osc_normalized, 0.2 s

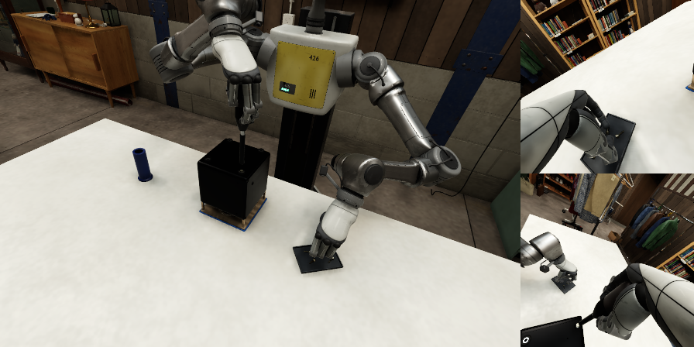R 654 36 350, -1 0 -100, 64 77 -1, 27, tips 15 27 134, 26 70 135, 7 70 135, -12 47 60. L 659 263 33, 0 -14 -99, -100 2 0, 5, tips 17 -36 122, 19 -66 124, 7 -47 80, -11 -43 72. Base. Camera 1117 276 599, -73 -30 -62, -43 90 7

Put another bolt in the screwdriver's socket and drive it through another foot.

[0.001, 0.001, 0.006, 0.000, 0.000, 0.000, 0.77, 0.000, 0.000, 0.000, 0.000, 0.000, 0.000, 0.000, 0.000, 0.000, 0.000, 0.000, 0.000, 0.000, 0.000, 0.000, 0.000, 0.000, 0.000, 0.91, 0.000, 0.000, 0.000, 0.000, 0.000, 0.000, 0.000, 0.000, 0.000, 0.000, 0.000, 0.000, 0.000, 0.000, 0.000]
